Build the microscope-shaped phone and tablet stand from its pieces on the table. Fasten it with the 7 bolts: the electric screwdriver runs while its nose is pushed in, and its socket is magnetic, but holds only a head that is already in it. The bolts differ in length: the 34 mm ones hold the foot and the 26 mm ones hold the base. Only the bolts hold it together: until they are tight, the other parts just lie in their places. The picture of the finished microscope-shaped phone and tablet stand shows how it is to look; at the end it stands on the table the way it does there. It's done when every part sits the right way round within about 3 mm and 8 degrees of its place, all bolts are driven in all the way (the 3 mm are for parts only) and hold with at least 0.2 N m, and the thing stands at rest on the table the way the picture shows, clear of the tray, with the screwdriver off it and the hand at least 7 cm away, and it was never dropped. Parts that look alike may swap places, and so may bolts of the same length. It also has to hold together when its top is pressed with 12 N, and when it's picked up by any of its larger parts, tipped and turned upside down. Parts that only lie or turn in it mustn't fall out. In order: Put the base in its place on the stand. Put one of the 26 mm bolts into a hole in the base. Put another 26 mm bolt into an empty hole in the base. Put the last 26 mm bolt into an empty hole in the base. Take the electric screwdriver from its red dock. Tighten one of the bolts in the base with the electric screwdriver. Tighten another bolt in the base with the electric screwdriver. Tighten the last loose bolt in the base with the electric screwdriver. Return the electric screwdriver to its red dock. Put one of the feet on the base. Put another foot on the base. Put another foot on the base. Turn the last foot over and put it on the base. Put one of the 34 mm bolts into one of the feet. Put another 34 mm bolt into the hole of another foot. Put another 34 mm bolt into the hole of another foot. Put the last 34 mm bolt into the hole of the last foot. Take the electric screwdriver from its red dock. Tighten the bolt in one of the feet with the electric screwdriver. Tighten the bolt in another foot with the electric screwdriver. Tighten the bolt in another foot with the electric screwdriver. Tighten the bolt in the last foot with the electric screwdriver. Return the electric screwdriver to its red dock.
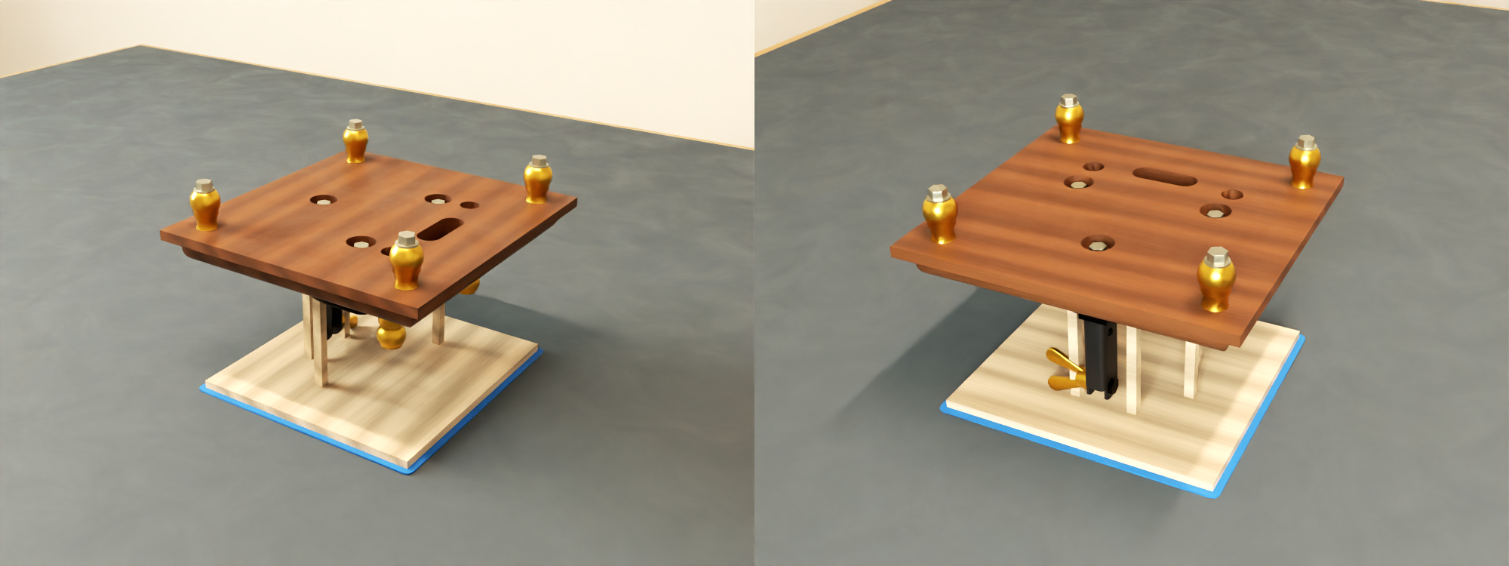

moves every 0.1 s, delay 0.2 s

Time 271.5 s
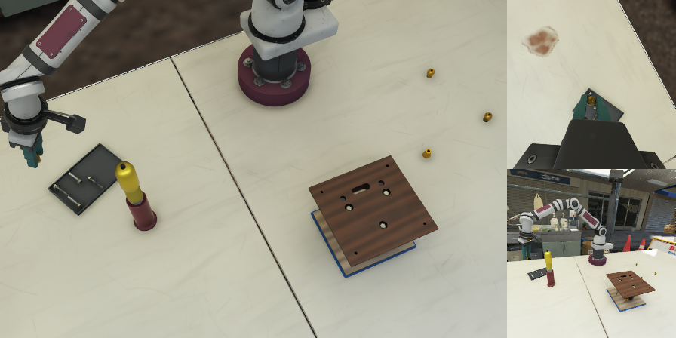C560 R396718386478598505517498598016

R541486462499487500500
R542486462500488500500
R543487463500488499500
R544488465500488499500
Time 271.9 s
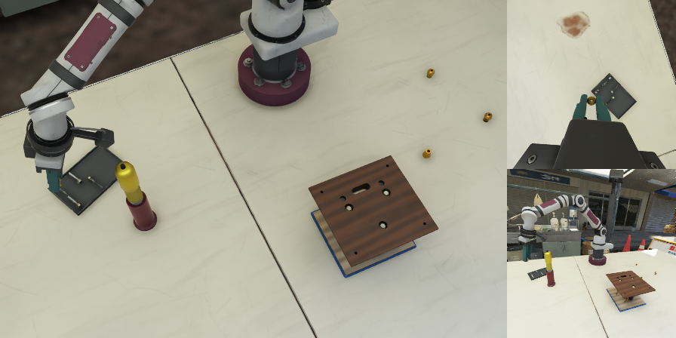C560 R411712369478598501500499600016

R546490467500488499500
R547491467500487499500
R548491469499487499500
R550490473499488499500
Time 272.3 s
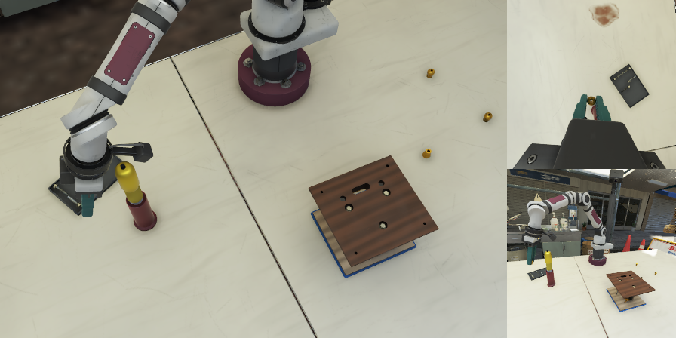C560 R430707355478597499483498599016

R552491477500488500500
R553491478500487500500
R554494480500487499500
R557497483500488499500
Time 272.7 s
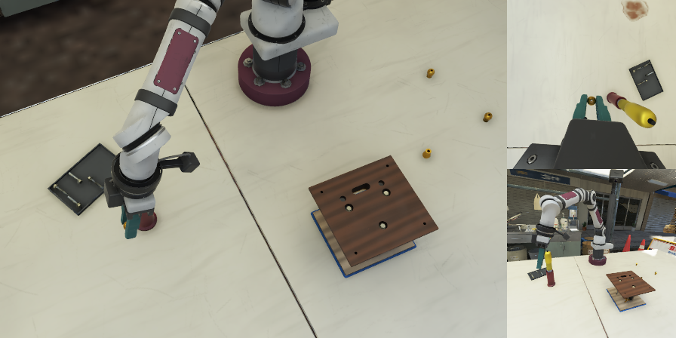C560 R450703343478597494466498594016

R558497486500488499500
R558496489500488499500
R558497491501488499500
R558499492500488499500
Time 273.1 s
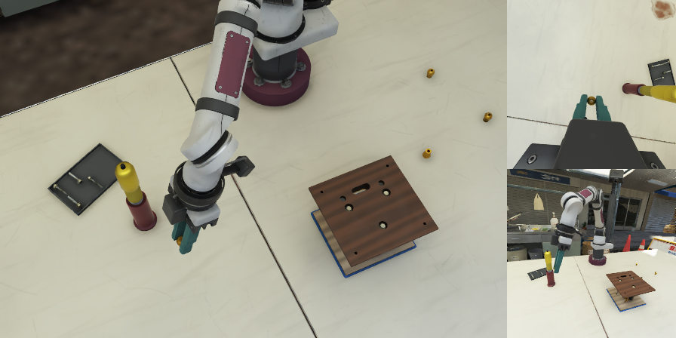C560 R473700336479597491450498587016

R559501494500487499500
R559503497500487499500
R558505500500488499500
R556506503500488499500
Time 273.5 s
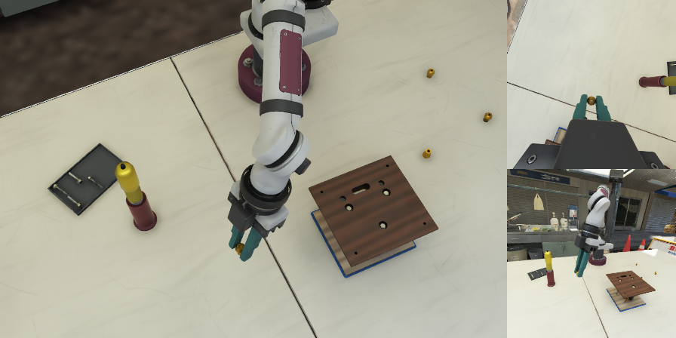C560 R497700333481597488436497577016

R554507507501488499500
R554509510501488499500
R553514512501489499500
R550520512500490499500
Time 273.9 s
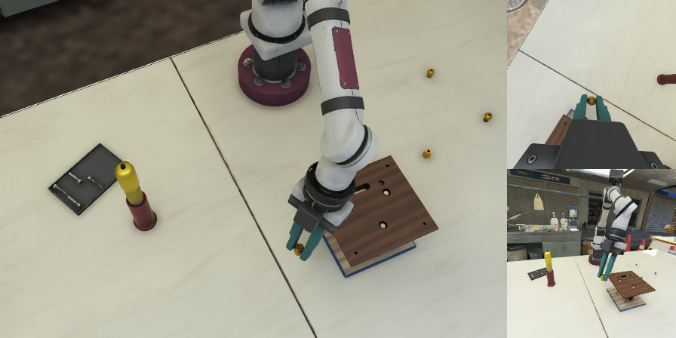C560 R521702334483597485424497565016

R541525512500493499500
R530527510500496499500
R517525507
R508522503500499499500
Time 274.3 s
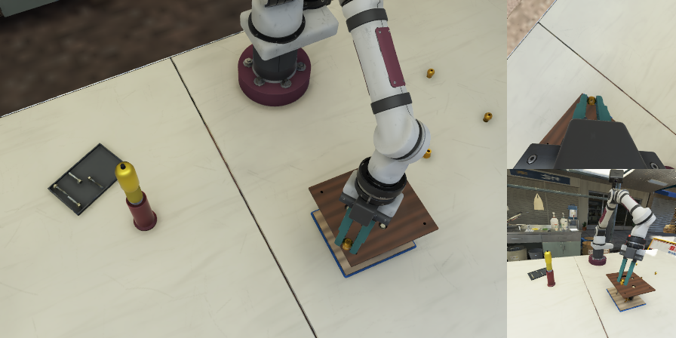C560 R541709338485597483416497554016

R502518501
R501514500
R500508500
hold
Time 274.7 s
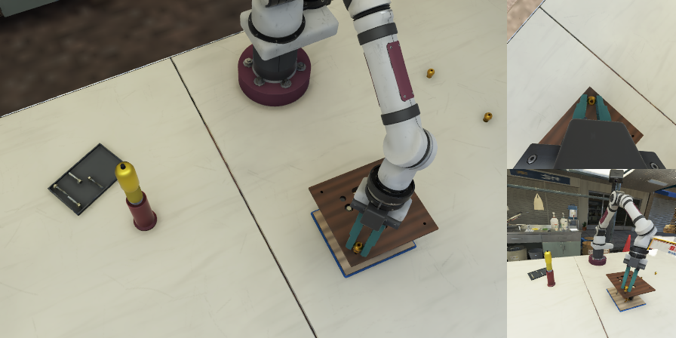C560 R545718340486598483415497552016

hold
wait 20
R500501500
R501502500501500501500
R501502500
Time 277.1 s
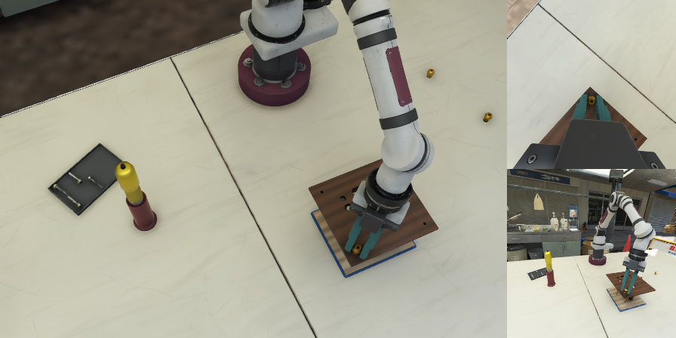C560 R545720340486598483415497552016

R501502500
R500502501
R500502501
R501502500
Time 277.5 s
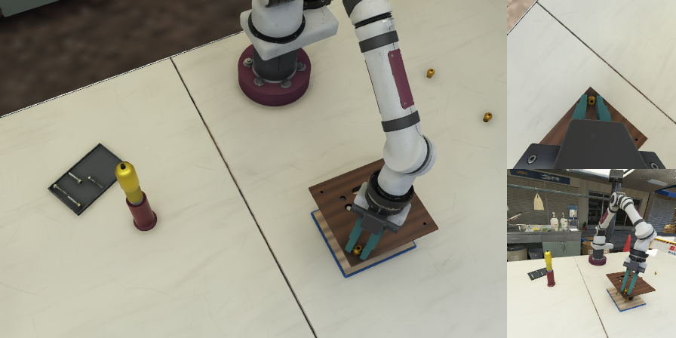C560 R546721340486598484415496552016

hold
R500501500500500500514
R499500500500500500510
hold
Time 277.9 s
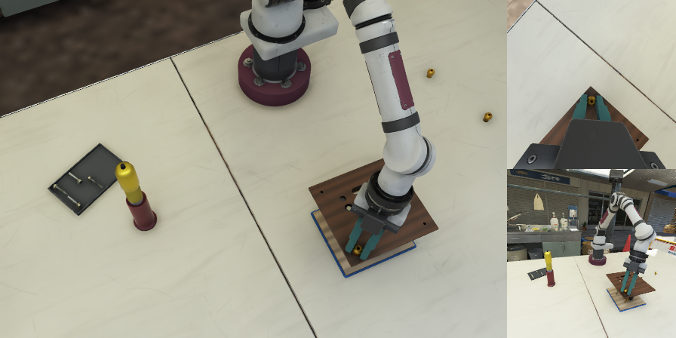C560 R546722340486598484415496552016

R500500500
hold
hold
hold
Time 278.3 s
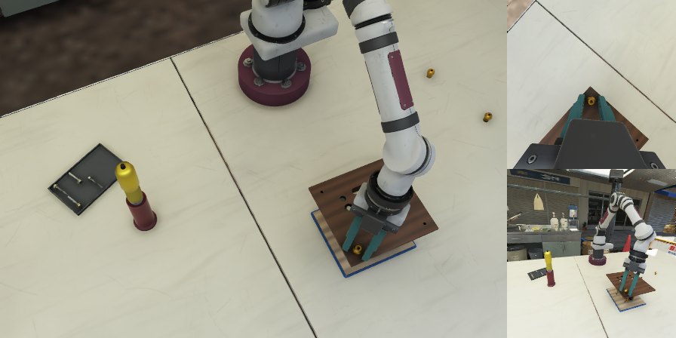C560 R546722340486598484415496552026

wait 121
R501494502
R502486503
R508479504500499499500
R515475506
R529479511501497500500
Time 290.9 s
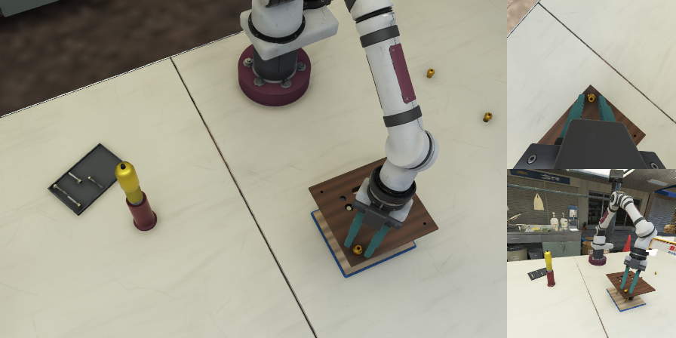C560 R546718341486598484415496552026

R542486516503495500500
R548494520503493499500
R548499522503492499500
R548503525504491499500
